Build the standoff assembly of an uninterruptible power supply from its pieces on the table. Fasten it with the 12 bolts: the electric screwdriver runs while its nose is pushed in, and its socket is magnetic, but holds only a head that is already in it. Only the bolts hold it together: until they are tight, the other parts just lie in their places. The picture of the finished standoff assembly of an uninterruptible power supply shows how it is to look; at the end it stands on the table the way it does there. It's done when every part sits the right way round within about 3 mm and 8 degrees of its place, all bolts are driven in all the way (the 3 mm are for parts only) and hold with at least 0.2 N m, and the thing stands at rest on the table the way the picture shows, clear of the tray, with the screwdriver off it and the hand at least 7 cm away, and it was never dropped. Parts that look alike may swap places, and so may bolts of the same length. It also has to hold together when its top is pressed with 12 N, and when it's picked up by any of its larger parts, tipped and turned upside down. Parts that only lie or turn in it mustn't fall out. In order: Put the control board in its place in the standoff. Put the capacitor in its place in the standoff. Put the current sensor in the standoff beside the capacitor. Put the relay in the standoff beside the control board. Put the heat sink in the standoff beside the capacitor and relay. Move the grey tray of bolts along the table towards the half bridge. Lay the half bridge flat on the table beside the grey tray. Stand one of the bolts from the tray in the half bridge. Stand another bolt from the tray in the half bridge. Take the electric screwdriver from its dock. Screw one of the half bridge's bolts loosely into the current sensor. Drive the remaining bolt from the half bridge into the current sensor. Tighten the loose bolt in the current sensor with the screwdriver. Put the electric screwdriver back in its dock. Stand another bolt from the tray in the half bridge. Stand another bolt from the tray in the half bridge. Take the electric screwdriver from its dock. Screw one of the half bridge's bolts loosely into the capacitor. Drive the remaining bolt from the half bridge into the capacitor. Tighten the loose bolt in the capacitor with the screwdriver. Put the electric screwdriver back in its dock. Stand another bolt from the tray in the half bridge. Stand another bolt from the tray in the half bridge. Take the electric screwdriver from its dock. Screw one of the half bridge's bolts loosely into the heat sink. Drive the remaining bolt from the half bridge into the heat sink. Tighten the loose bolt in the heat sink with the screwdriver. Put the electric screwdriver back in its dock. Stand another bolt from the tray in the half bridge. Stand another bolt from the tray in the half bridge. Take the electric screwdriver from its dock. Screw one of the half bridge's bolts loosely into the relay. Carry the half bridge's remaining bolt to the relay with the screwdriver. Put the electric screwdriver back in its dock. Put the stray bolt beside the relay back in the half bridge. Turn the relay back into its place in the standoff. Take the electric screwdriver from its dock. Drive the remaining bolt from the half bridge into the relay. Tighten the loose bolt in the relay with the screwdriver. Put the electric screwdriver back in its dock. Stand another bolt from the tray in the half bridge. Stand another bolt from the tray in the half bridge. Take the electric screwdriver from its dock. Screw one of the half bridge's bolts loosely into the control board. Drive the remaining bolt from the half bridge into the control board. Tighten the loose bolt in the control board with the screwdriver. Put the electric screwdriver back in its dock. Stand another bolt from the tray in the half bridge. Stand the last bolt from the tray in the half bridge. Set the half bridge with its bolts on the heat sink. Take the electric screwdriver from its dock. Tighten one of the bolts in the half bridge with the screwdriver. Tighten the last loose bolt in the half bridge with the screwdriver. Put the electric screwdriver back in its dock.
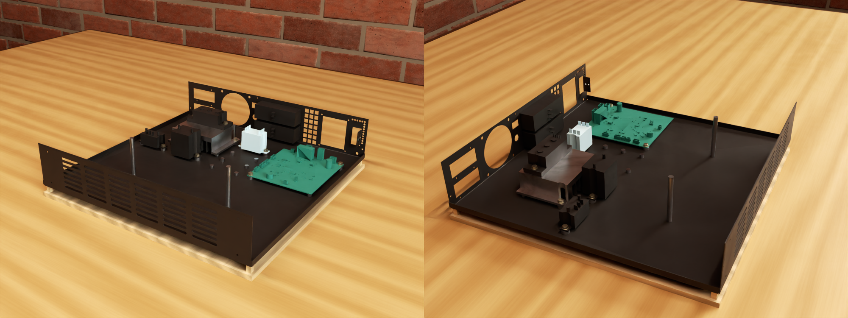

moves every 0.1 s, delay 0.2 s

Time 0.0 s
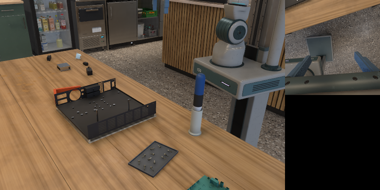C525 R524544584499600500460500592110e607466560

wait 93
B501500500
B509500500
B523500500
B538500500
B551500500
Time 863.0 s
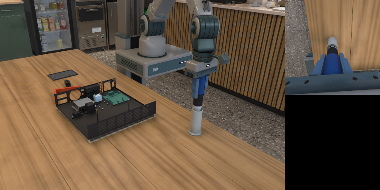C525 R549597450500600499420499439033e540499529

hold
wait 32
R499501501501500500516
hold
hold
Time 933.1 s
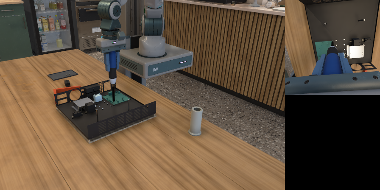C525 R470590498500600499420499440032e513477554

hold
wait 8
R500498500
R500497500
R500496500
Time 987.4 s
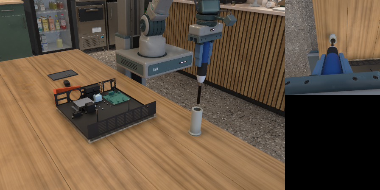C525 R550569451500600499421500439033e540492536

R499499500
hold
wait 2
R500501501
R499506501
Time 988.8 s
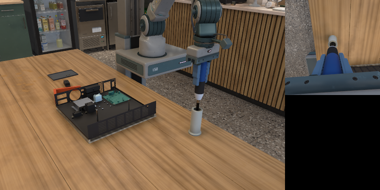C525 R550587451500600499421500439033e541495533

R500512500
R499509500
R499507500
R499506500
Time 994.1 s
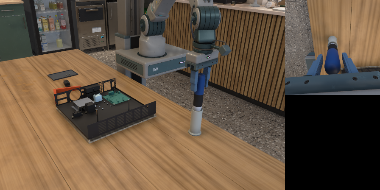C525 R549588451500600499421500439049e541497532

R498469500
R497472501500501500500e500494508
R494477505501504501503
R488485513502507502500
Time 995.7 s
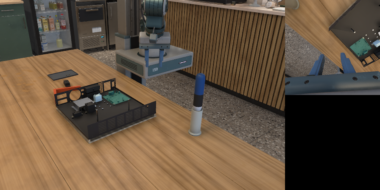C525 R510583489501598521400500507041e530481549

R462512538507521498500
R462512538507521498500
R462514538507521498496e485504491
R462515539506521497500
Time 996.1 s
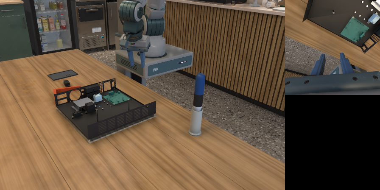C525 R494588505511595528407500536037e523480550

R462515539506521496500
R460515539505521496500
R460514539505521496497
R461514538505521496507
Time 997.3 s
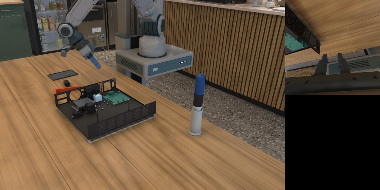C525 R447605551554583516471500596026e482495537

R460514536501521494500
R461513535500521494500
R462513534499522494497
R463513534499522493507
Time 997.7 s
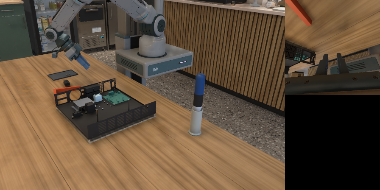C525 R433610564563578503496499600022e460508541

R463514534499521493500
R461516534498521494500e459539541
R459516534497521495496
R457515534497521495500
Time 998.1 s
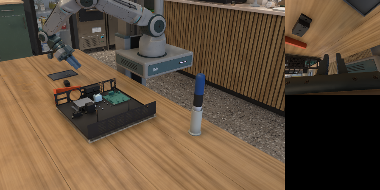C525 R415617579568570479530499595019e440522555

R461514531497519495500e473531559
R470516524497516496500e481523555
R480515515498511498500
R491515506
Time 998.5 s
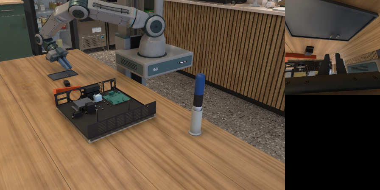C525 R399623593565564458555499584015e426537576

R497511500
R500505498
hold
R500500500
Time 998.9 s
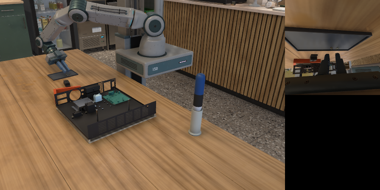C525 R396628595563562453560499580015e423544586

R500500500
hold
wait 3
R500500500500500500503
R500502500500502500500
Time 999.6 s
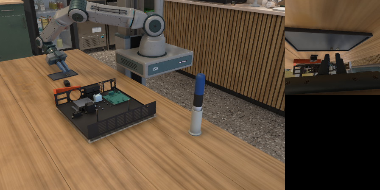C525 R396628595562562453560500580015e423544586

R499504500500504500493
R499506500500505500500
R499507500500505500500
R499507500500504500500
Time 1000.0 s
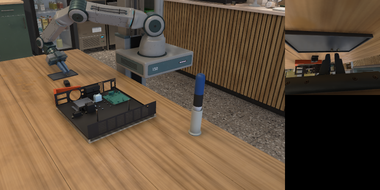C525 R395629595561562451563500578011e423544587

R500506500
R500505500
hold
R500501500
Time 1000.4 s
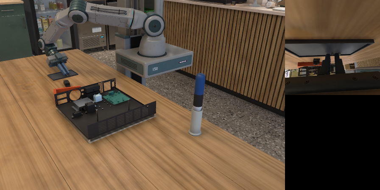C525 R395632595558562448567500575011e422545588

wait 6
R500500500
R500499500
hold
hold
R500500500500500500490
hold
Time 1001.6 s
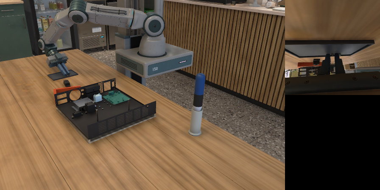C525 R395632595559562448567500575011e422545588

hold
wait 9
R501499500
R500494500
R500488500
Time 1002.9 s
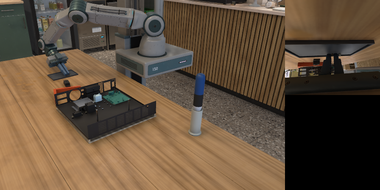C525 R395632595559562448567500575006e422545588

R501485500502495502500
R502486499503489504500
R502491497505481508500
R502498497506476510500
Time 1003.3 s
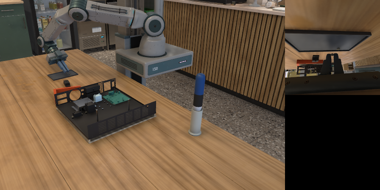C525 R395627595559564452563500577006e423542587

R502501497507473512500
R502501497506472513500
R501500496504472514500
R501500496503473514500
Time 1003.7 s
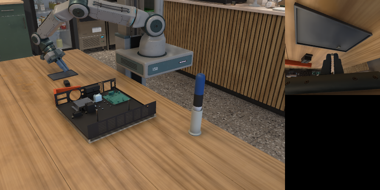C525 R396626594561576478534500594006e426536576

R500500496502473514500
R499500495500472514500
R499500494498472514500
R499500494497473514500
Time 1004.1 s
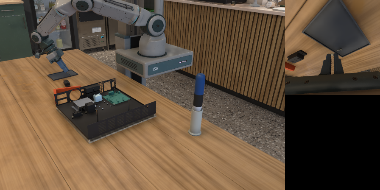C525 R396626592548587502496500600006e433527563

R499499493496473514500
R498499491495473513500
R498499491494473512500
R498499491492473512500
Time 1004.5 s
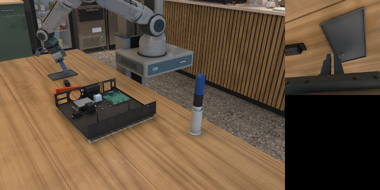C525 R395626590527595513458500591006e442516557

R498499490491472511500
R499498489490472510500e511477522
R500498489489473509500
R501498489488473508500
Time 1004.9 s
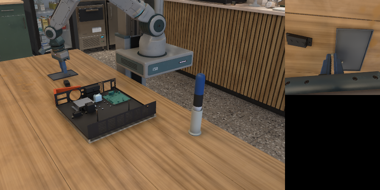C525 R394626586507599509426499568006e448505561

R501498489487473506500
R502499488486473505500
R503498488486473504500
R503497488486472503500
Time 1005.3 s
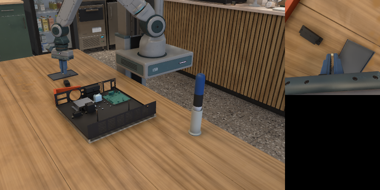C525 R394626581496600492406499535006e450498574

R504497488486472501500
R504497488485473499500
R505497489485473498500
R505499489486473497500
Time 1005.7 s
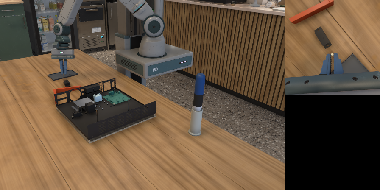C525 R396624576500596473400499497006e448496590

R504502491488476497500
R504505493490481497500
R503509496494489498500
R502510499
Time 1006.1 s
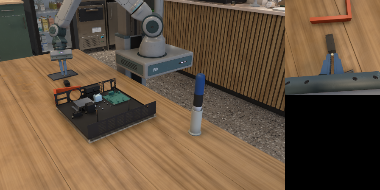C525 R397624572515590460406499465006e443501600

R501508499
R500503500
hold
hold
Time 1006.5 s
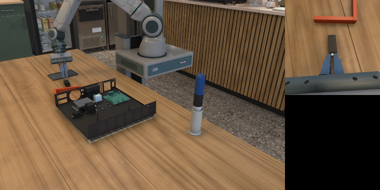C525 R398628571520588456410499456006e439506603

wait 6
R500501500500499499500
R500504500502497497500
R499507499503495495500
R499508498503495495500
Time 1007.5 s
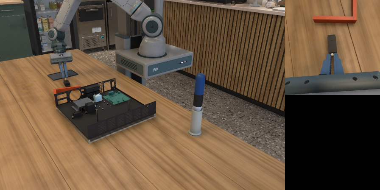C525 R398628571520588457410499456006e439506603

R499507499502497496500
R500505500
R501503500
R500502500
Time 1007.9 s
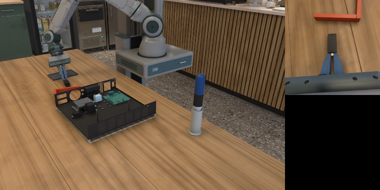C525 R398631570529588461413507451006e436510599

R500502500500499500500
hold
hold
hold
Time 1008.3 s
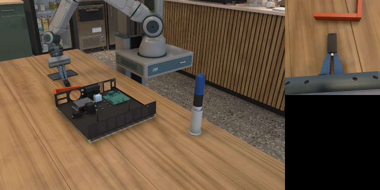C525 R398632570529587461413507450006e436511599

R500499500
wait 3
R500501500
R500502500
hold
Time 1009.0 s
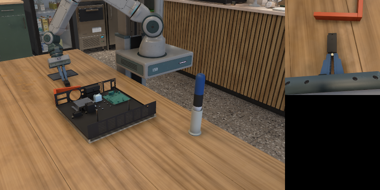C525 R398632570530587462414507450006e435512599

R500502500
hold
hold
hold
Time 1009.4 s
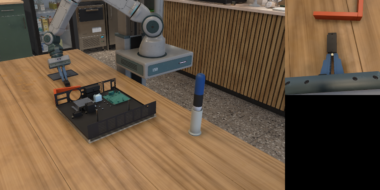C525 R398633570530587462414507450006e435512599

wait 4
R501500500500500500515
R501500500500500500506
hold
R499495501e502496496
R498490502
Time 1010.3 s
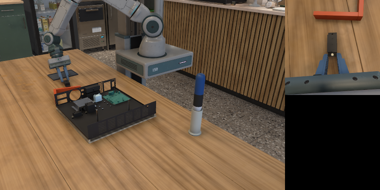C525 R398633570530587461414507450019e435512599

R497486505502504501500
R496485508504510502500
R495490509507517503500
R496496510510523504500
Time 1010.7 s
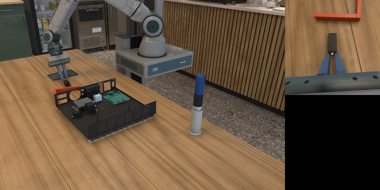C525 R397630571529588462413507452012e437510598

R497501511513527504500
R497501511514528503500
R498500511514529502500
R498500511513528500500
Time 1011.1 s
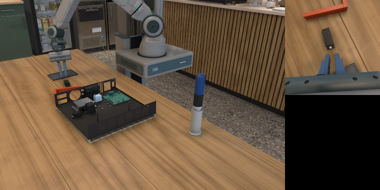C525 R395627576513594467402507481012e442502595

R499500512513528499500
R499501512513528497500
R500500512513528496500
R501500512513528495500
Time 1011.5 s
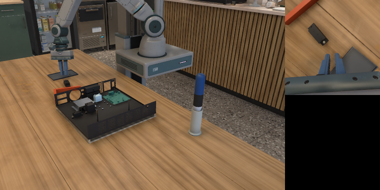C525 R395627580502598482403506522012e446499584

R501499512513528494500
R502500511512528492500
R502500511511528491500
R503500511510528490500
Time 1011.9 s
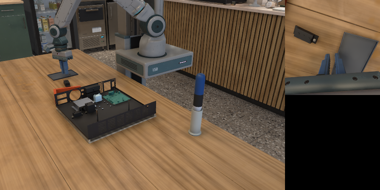C525 R395627585505600499419505559012e447501571

R503499510508527490500
R503499509507527489500
R503499508506528488500
R503499508505528487500
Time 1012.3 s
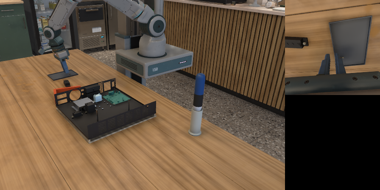C525 R396627590520598507449504586012e445509562

R503498507504528487500
R503498507502527487504
R503498506501527487500
R503498505500528487497
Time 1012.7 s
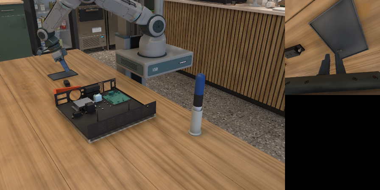C525 R398626593539592503487502599012e438518563

R502498505498528487500e484521521
R501498504496527487500
R501498504495527487500
R500497504494527488500
